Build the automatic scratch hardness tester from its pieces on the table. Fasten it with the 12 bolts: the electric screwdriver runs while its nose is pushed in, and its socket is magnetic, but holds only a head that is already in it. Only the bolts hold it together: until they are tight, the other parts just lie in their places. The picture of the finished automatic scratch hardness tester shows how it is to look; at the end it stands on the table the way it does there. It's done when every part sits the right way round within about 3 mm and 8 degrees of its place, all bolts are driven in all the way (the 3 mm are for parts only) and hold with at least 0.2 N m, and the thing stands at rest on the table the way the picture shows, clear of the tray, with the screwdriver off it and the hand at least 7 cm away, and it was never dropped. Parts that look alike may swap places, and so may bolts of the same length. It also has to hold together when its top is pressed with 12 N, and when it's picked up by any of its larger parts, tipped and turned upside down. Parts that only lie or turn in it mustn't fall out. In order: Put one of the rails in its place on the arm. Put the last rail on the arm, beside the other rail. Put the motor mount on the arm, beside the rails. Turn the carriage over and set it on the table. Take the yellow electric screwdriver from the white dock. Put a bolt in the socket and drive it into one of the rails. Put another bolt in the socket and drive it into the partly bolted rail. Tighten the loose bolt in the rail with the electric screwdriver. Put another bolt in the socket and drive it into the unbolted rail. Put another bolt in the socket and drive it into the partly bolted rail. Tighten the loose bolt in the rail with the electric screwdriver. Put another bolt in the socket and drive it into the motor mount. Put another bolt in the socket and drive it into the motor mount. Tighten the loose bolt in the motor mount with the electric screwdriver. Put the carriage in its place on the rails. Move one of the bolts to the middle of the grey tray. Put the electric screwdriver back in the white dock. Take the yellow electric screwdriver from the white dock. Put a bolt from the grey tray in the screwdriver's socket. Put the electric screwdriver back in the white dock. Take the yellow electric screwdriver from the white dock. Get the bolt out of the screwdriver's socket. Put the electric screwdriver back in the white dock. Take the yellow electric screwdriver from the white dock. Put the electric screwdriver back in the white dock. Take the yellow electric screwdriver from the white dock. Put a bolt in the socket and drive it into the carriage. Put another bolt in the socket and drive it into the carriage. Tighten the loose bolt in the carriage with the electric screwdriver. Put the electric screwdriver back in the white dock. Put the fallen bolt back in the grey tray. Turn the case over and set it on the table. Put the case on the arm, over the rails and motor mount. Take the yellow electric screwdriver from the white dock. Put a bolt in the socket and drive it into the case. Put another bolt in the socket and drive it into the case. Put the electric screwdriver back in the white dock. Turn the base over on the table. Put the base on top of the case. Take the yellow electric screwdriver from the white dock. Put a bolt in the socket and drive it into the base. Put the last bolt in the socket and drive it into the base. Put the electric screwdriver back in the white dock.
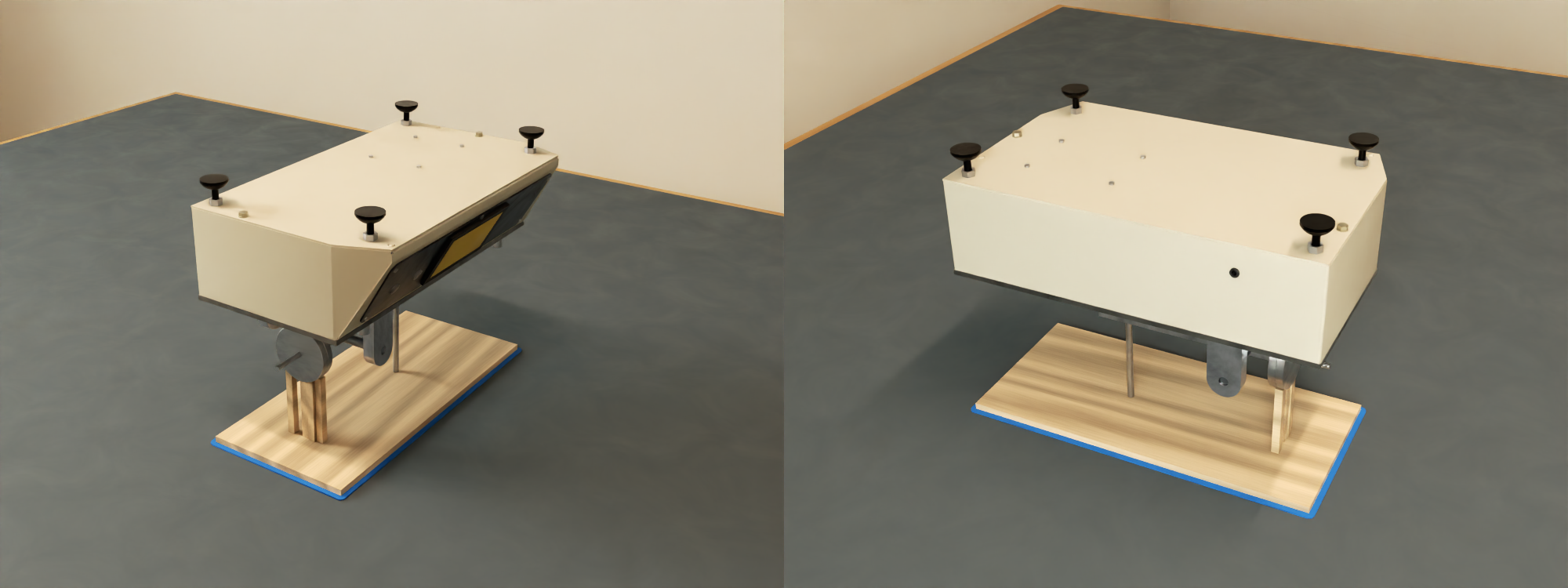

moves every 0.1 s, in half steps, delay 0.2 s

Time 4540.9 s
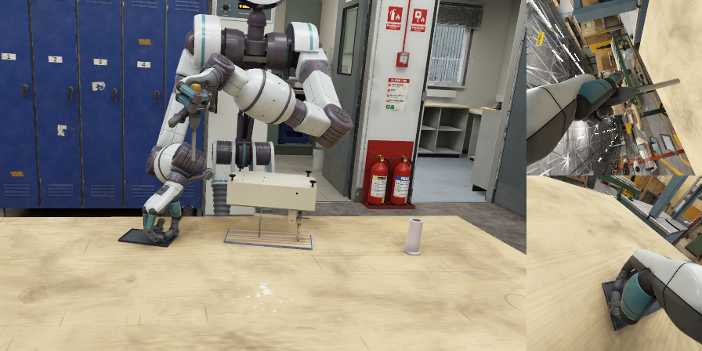C514 R433627567509599492427501431000t524546633i527571636m508555592e406599695 L466527532548535420583510555000t585383598i531457585m507455574e556545639

hold
R500502500
hold
hold
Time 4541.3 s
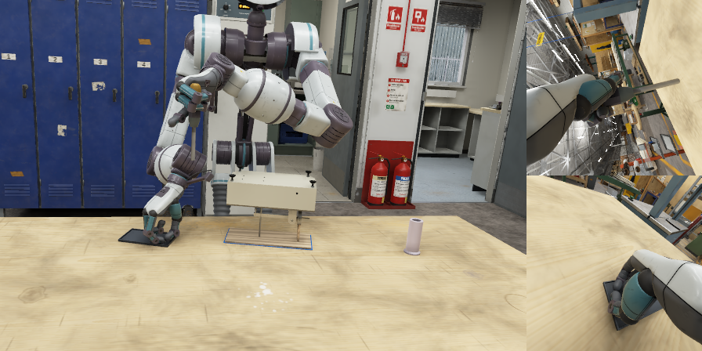C514 R433627567509599491427500431000t524546633i527571635m508555592e407599696 L465527532548535420583510555000t585383598i531457585m507455574e556545639

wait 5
Ri500501500
hold
hold
hold
hold
Rt500501500i500500501
Rt500504500i500496500
Rt500505500
Ri501495500
Rt500499500i500499500
Rt500502499i500497499m500500499
Rt501504498i501496498m501500496
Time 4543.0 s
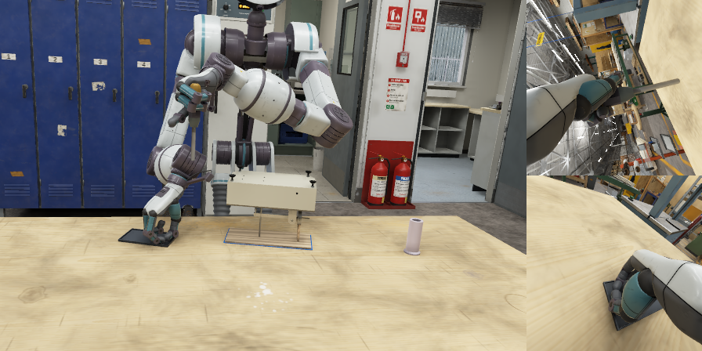C514 R433627567509599491427500431000t524550633i527568635m508555592e407599696 L465527532548535420583510555000t585383598i531457585m507455574e556545639

hold
Rm500500496
Rm500500496
Ri500496498m500500496
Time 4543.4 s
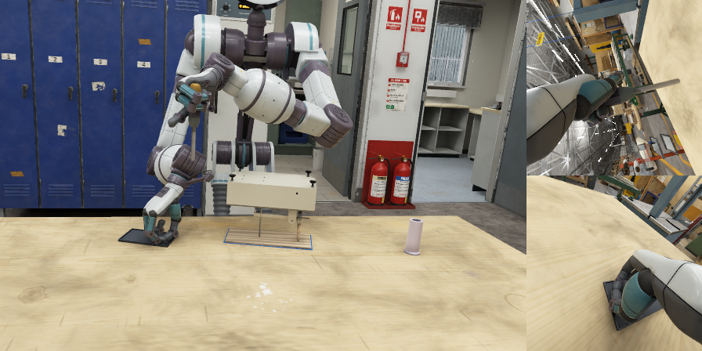C514 R433627567509599491427500431000t524550633i528566635m509555589e407599695 L465527532548535420583510555000t585383598i531457585m507455574e556545639

Rm500500496e591522523
Rm500500496
Rm500500496
Rm500500496
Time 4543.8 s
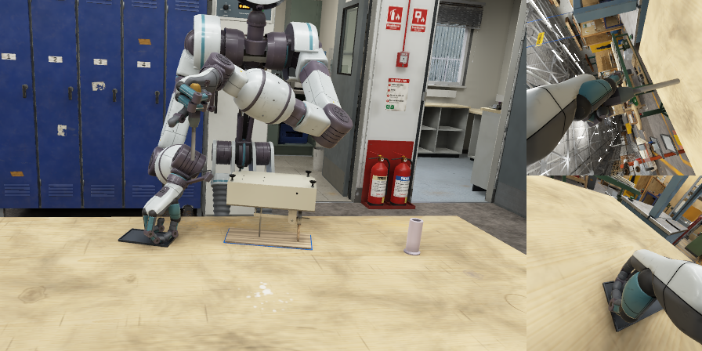C514 R433627566509599491427501431000t524550633i528566635m509555585e413601697 L465527532548535420583510555000t585383598i531457585m507455574e556545639

hold
Rm500501498
hold
hold
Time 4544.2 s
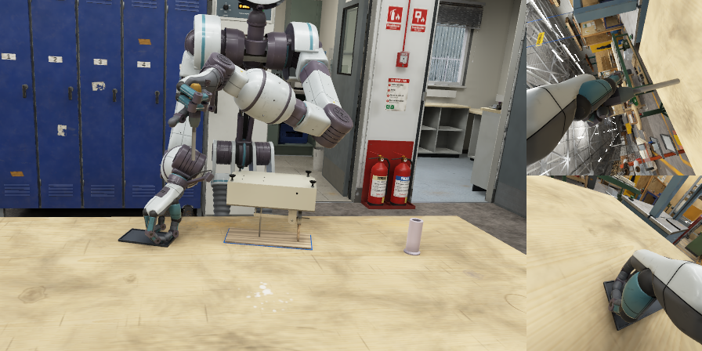C514 R433627566509599491427501431000t524550633i528566635m509555580e418602698 L465527532548535420583510555000t585383598i531457585m507455574e556545639

hold
hold
hold
Rt500504498
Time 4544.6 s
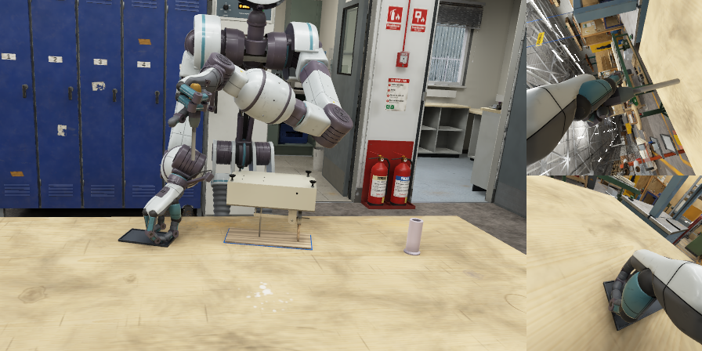C514 R433627566509599491427500431000t524550633i528566635m509556579e418602698 L466527532548535420583510555000t585383598i531457585m507455574e556545639

hold
hold
hold
R500498500500502500500e494498497
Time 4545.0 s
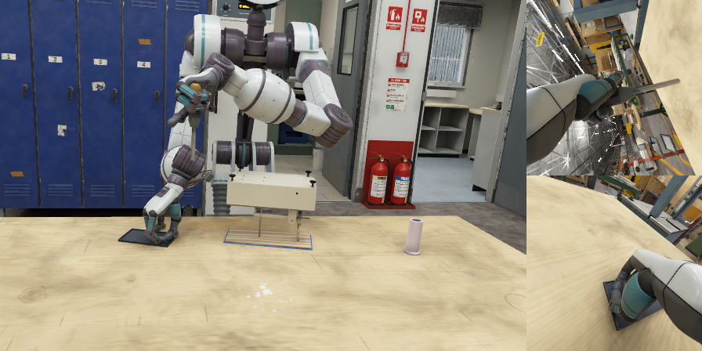C514 R433627566509599491427500431000t524550633i528566635m509556579e418602698 L465527532548535420583510555000t585383598i531457585m507455574e556545639

R500490500e485496493
R498484502500508500500e480494486
R493480503500520500500e481492481
R489482506500536500500e487490471
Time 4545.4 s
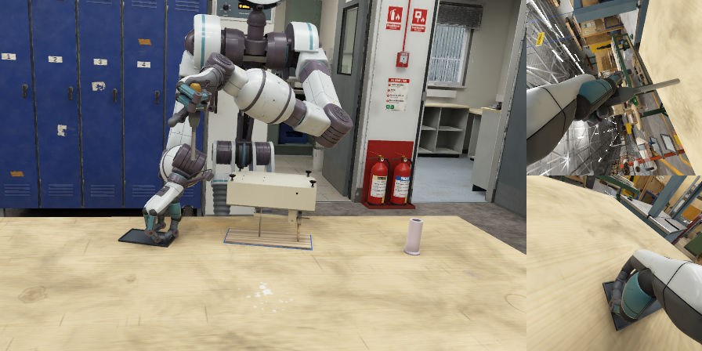C514 R433626567509599491426500432000t524550633i528566635m509556579e417602698 L465527532548535420583510555000t585383598i531457585m507455574e556545639

R486488510500550500500e515494470
R482496513500560502500
R484498513502564502500
R484500513502566500500e569498465
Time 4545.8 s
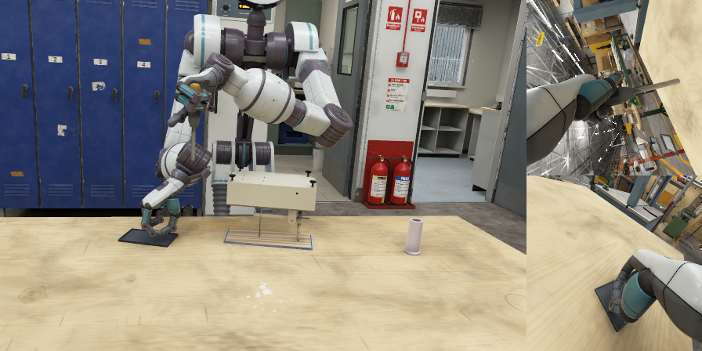C514 R430623568506599488410500456000t524550633i528566635m509556579e415600693 L465527532548535420583510555000t585383598i531457585m507455574e556545639

R484502511502564502500
R486506512502554502500
R491510507502540502500t501504498
R493514505502524502500
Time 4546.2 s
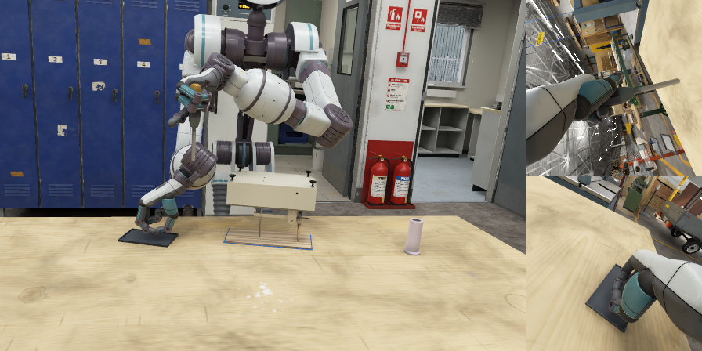C514 R426623571500599487400500501000t524550633i528566635m509556579e429600687 L466527532548535420583510555000t585383598i531457585m507455574e556545639

R497516504
R500514502502504500500
R500512500
hold
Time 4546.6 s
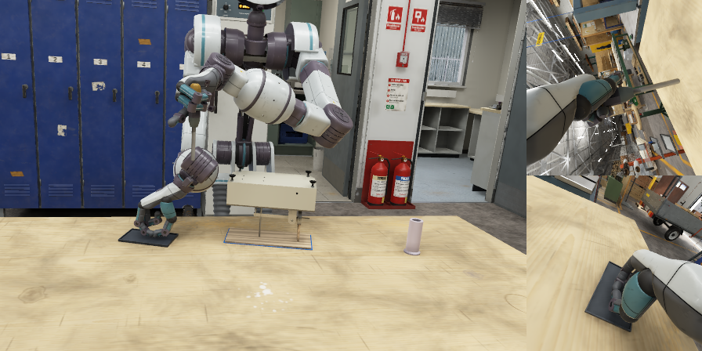C514 R425626572498599488401500516000t524550633i528566635m509556579e435599685 L465527532548535420583510555000t585383598i531457585m507455574e556545639

hold
Rt500502499i500498499
Rt499500500i500499500
Rt500499500i500501500
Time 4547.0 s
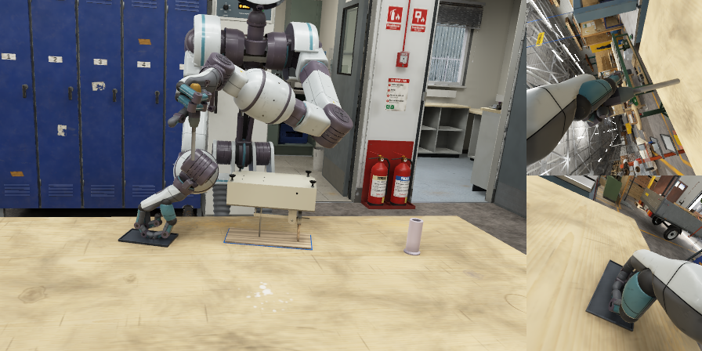C514 R425627571498599488401500517000t524550633i528566635m509556579e436599684 L465527532548535420583510555000t585383598i531457585m507455574e556545639

hold
Rt501498500i500502500
Rt500498500i499503500m500500501
Rt500494500i499506500m500499506
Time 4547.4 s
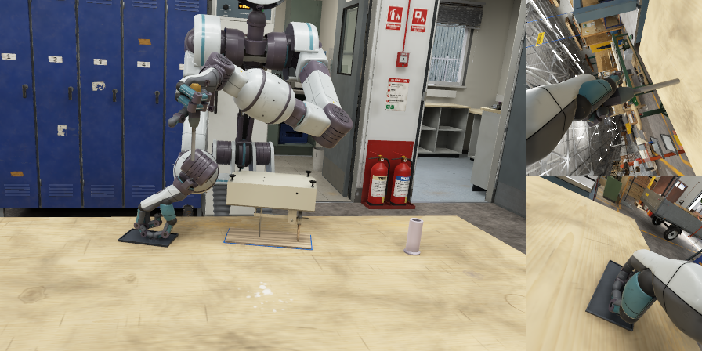C514 R425627571498599488401500517000t524549633i528566635m509556579e436599684 L465527532548535420583510555000t585383598i531457585m507455574e556545639

Ri499506500m500500507
Rm500500507
Rm500500507
R500498500500498500500m500500503
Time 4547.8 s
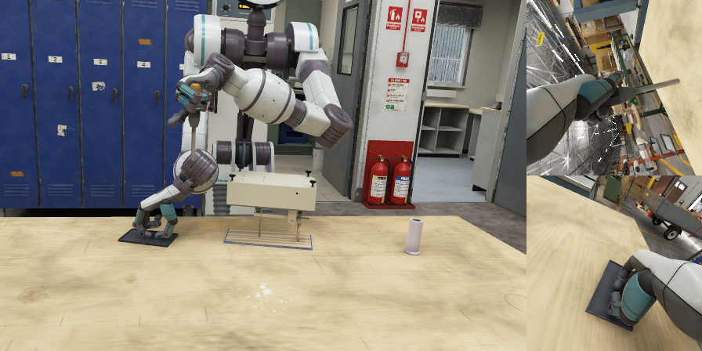C514 R425627571498599488401500517000t524544633i527573635m509555585e435599684 L465527532548535420583510555000t585383598i531457585m507455574e556545639

R500492502m500500503
R498486500500492500500t500501500m500499504
R496484497500480500500t500503499i500498499m500499503
R496484497500464500500t501505498i501496498m500499497
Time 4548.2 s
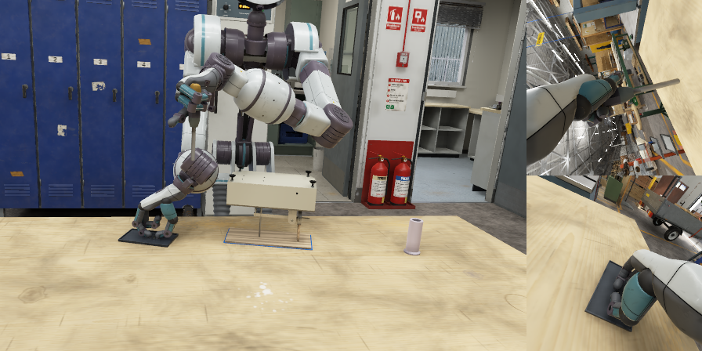C514 R425626572498599488401500515001t524543633i527574635m509555590e435599685 L465527532548535420583510555000t585383598i531457585m507455574e556545639

R496486497500450500500m500499496e434506533
R495488495500440500500m500500496
R493492495498434498500t500502500i500498500m500500496
R495494495498432498500m500500496
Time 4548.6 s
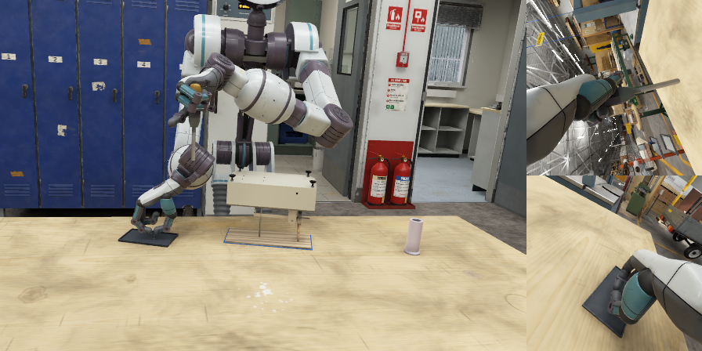C514 R424623571501599488401499486000t525547631i528570634m509554589e427600688 L466527532548535420583510555000t585383598i531457585m507455574e556545639

R495492495498432498500t500502500m500500496e405492537
R495492493498434498500t499498502i499502502m500500503
R493494493498434498500
R493492493498432498500m500500508e397470519
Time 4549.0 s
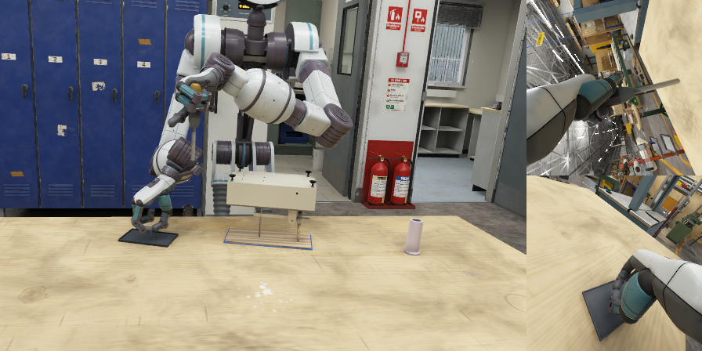C514 R423622570506599490419499441000t525549632i528569634m509554584e409600696 L466527532548535420583510555000t585383598i531457585m507455574e556545639

R495492493499432496500i500501500
R495492493499432496500t500499500m500500503
R495492493501432496500m500501502
R493492493501434496500
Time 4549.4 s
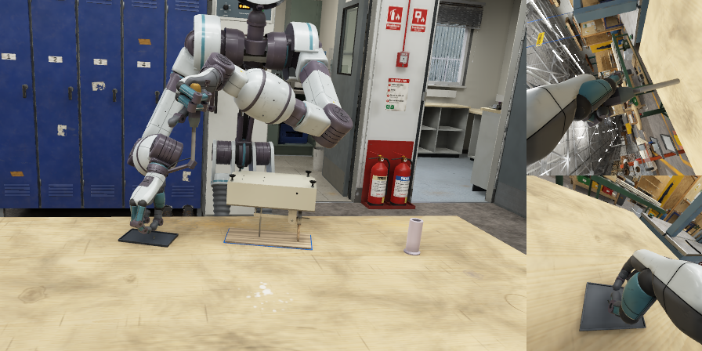C514 R423620568510599495456499410000t524546633i527571635m509554592e388594699 L465527532548535420583510555000t585383598i531457585m507455574e556545639

R493490491499434496500
R493492491499432496500
R493492491501432496500
R493490491501434496500
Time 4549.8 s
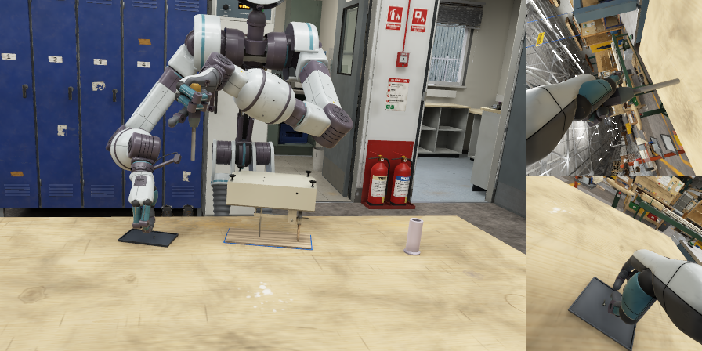C514 R422619567511599500504500400000t524546633i527571635m509555593e369583697 L465527532548535420583510555000t585383598i531457585m507455574e556545639

R495490491501434496500
R495490491501436496500
R495490491501438496500
R495492491501448496500
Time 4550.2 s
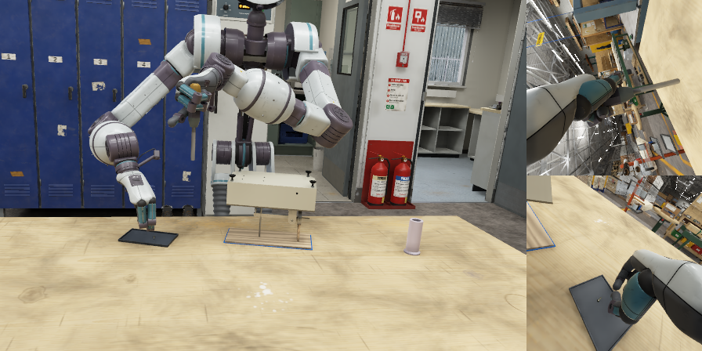C514 R421618566509599506550500414000t524546633i527571635m509555593e356570689 L465527532548535420583510555000t585383598i531457585m507455574e556545639

R499494494500462498500
R501496496500478498500
hold
hold
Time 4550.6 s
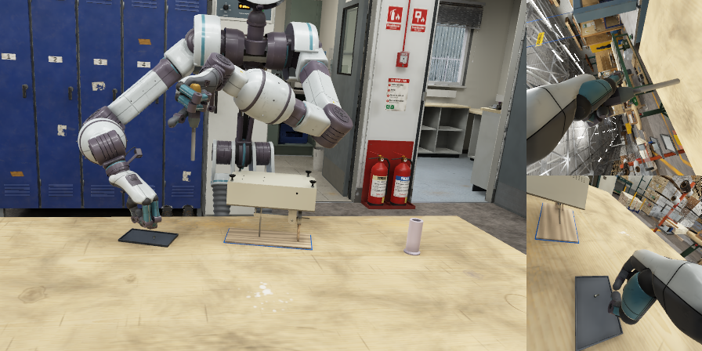C514 R420616564508599508576499435000t524546633i527571635m509555593e354564680 L465527532548535420583510555000t585383598i531457585m507455574e556545639

R498500500502500500500
hold
R500500500
hold
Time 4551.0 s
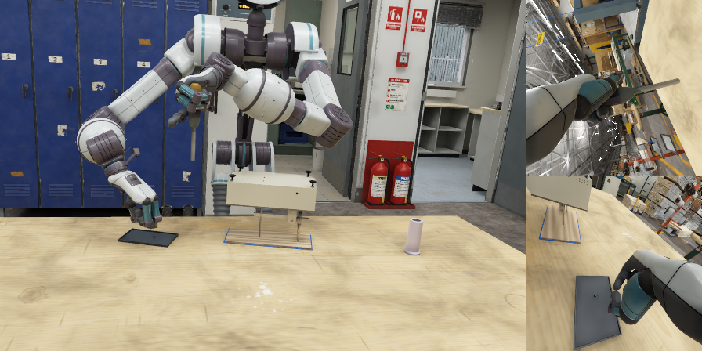C514 R420616564508599509577500437000t524546633i527571635m509555593e355563679 L465527532548535420583510555000t585383598i531457585m507455574e556545639

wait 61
Rt500499500i500501500
R505508507500496500500t500497500i499503500
R510518514500494500500
R516532523500490500500i500502500
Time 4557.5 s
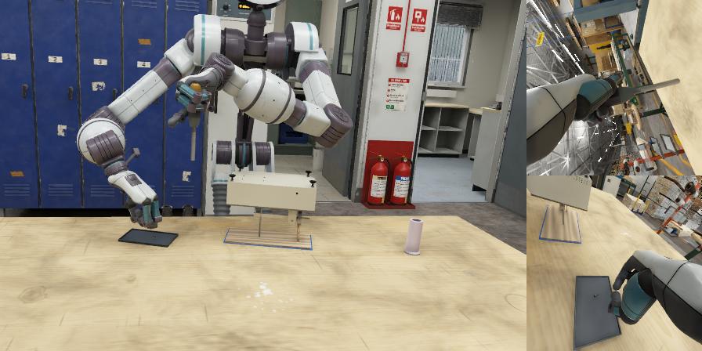C514 R420616564508599509577500437000t524545633i527572635m509555593e355563678 L465527532548535420583510555000t585383598i531457585m507455574e556545639

R520540526500488500500
R517540521500490500500
R510534514500494500500
R503522507500496500500
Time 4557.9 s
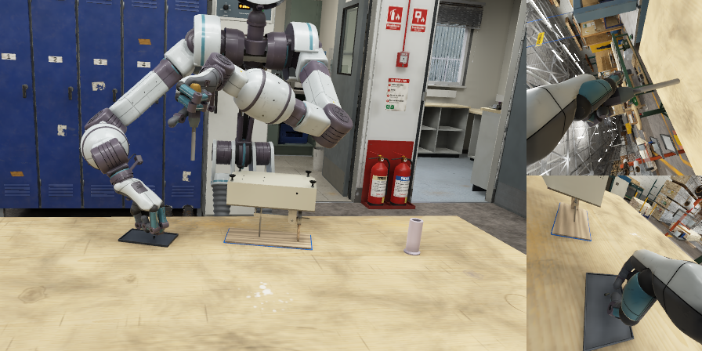C514 R424623569507599510582500443001t524543633i527574635m509555593e356565680 L465527532548535420583510555000t585383598i531457585m507455574e556545639

R500512502
R498504500
hold
hold
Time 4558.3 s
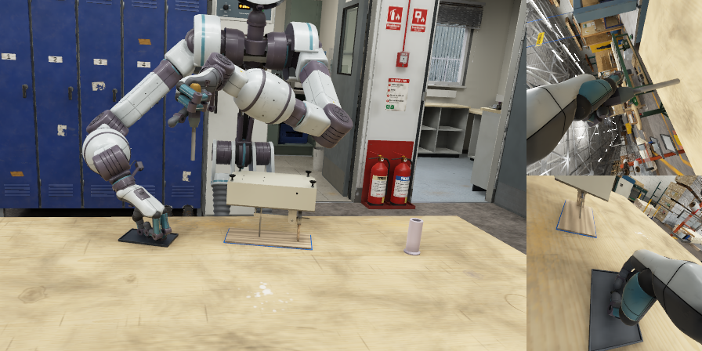C514 R424627570507599510583500445001t524543633i527574635m509555593e357567681 L465527532548535420583510555000t585383598i531457585m507455574e556545639

hold
hold
hold
Rt500499500
hold
Rt500498501i499500500
hold
Rt501499501
R500502500
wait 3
R502504500t500499501
Rt500503500i501497500
Rt500504500i501495500
R500502500
Rt500503501i500496501
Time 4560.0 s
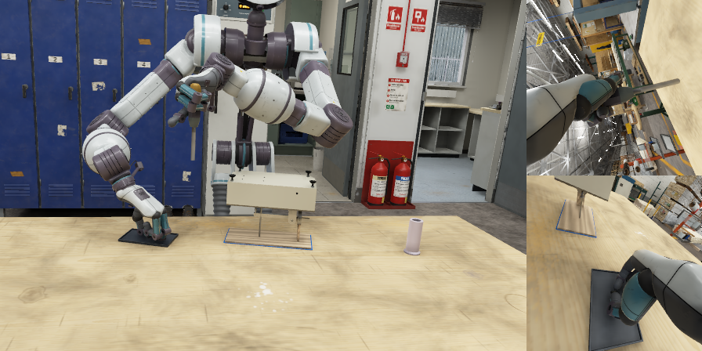C514 R424627570507599510583500445000t524544633i527573635m509555593e357567681 L465527532548535420583510555000t585383598i531457585m507455574e556545639

R500502500t500503501i500496501
Ri500496500
Rt499504500i500497500
Rt500501499i500499499m500500499
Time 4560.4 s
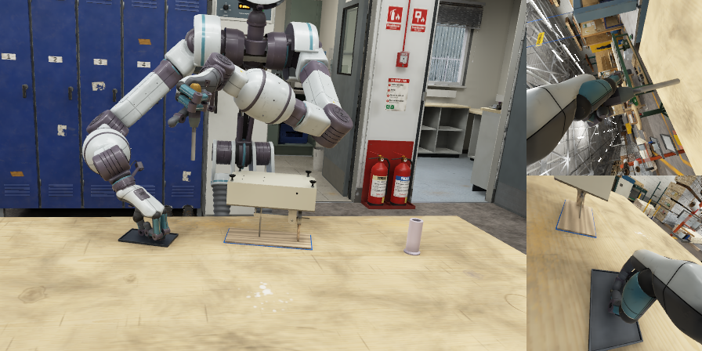C514 R425627570507599510583500445000t525548633i528567636m509555593e357567681 L466527532548535420583510555000t585383598i531457585m507455574e556545639

Rt500503498i501497498m500500497
Ri501496498m500499496
Rm500499496
Ri500497499m500500496
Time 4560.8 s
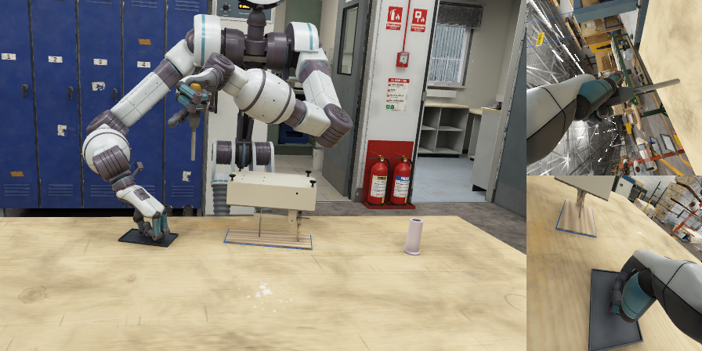C514 R424628570507599510583500445000t524550632i528566635m509555591e357567681 L465527532548535420583510555000t585383598i531457585m507455574e556545639

Rm500500496
Rm500500496
Rm500500496
hold
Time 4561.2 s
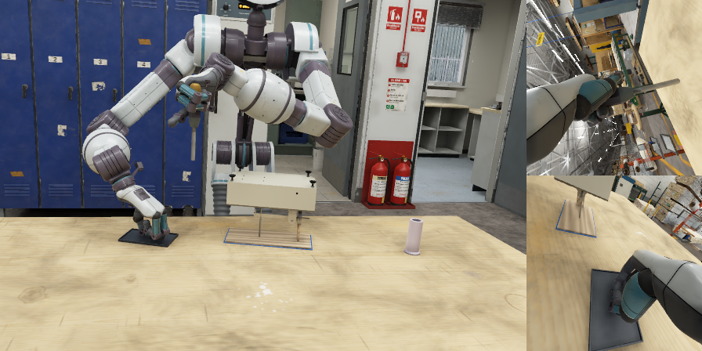C514 R425628570507599510583500445000t524549633i528565635m509554586e358567681 L465527532548535420583510555000t585383598i531457585m507455574e556545639

Rm500501498
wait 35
R500496502
R500488502500502500500 L498500500
R505472497500510500500
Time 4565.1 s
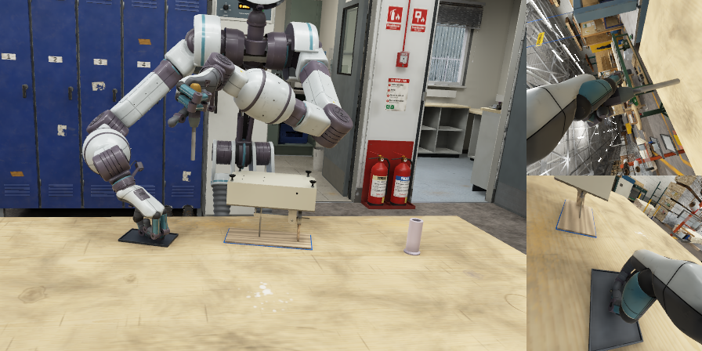C514 R425628570507599510583500445000t524549633i528565635m509555583e358567681 L465527532548535420583510555000t585383598i531457585m507455574e556545639

R509456493502520498500
R519444485509528493500t501503499
R526440476518532487500
R532438467530532477500
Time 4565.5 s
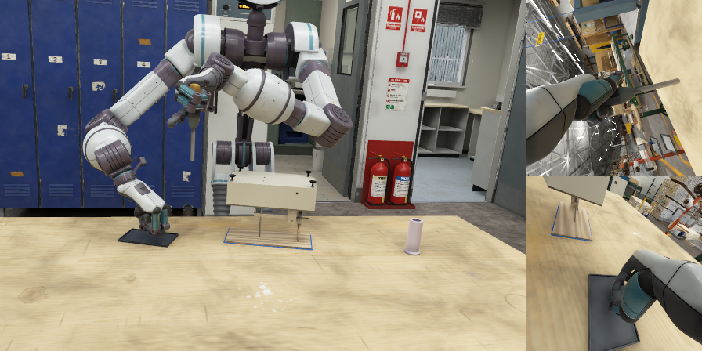C514 R425622569508599511579500439000t524549633i528565635m509555583e356566681 L465527532548535420583510555000t585383598i531457585m507455574e556545639

R531440463538528468500
R531440463541524462500 L498500500
R530442465541524460500
R532440465540524458500
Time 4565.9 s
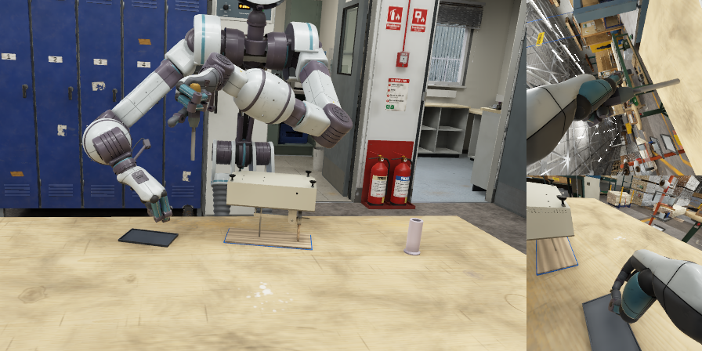C514 R432609564527593526563503423000t524549633i528565635m509555583e361566674 L465527532548535420583510555000t585383598i531457585m507455574e556545639

R535438463536524455500
R536440466532524453500 L500500500
R536442469532524453500
R535442471531524450500
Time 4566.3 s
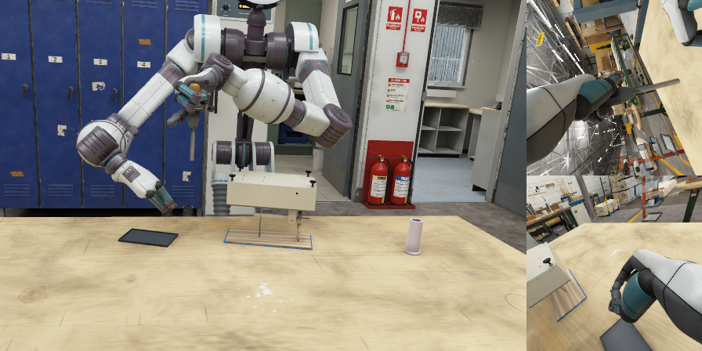C514 R440595557559569542551509414000t524549633i528565635m509555583e370568665 L465527532548535420583510555000t585383598i531457585m507455574e555545639

R535442471527524450500 L498498502
R533450473524522451500
R533452475520522453500
R527464482515518462500 L500498502
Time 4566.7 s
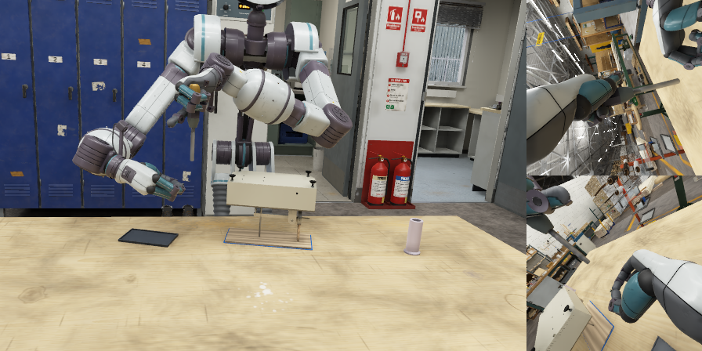C514 R449581550585533542540513409000t524549633i528565635m509555583e380574663 L465527532548535420583510555000t585383598i531457585m507455573e555545639

R520476491510512475500
R511486496504506487500
hold
R500500500500502498500
